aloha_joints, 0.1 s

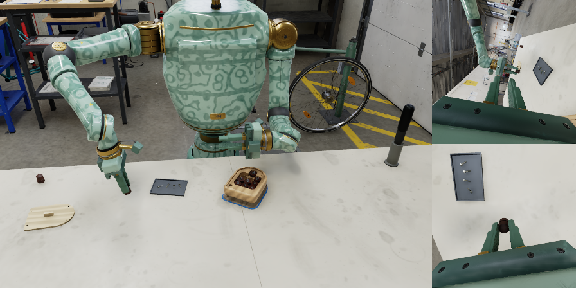R joints 103 59 -119 97 -99 67 -76, 483 -322 76, 1 19 -98, 100 0 1, 20. L joints 15 2 -10 104 118 -95 48, 412 -16 167, 0 -100 0, 0 0 -100, 18. Torso joints 292. Camera 1355 -145 756, -84 10 -53, 11 99 0
[0.256, 0.030, -0.182, 1.808, 2.061, -1.662, 0.830, 0.17, 1.796, 1.033, -2.084, 1.694, -1.733, 1.169, -1.324, 0.19, 0.292]

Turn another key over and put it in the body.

[0.257, 0.031, -0.182, 1.814, 2.058, -1.661, 0.834, 0.17, 1.717, 1.090, -1.980, 1.731, -1.481, 1.070, -1.437, 0.13, 0.290]
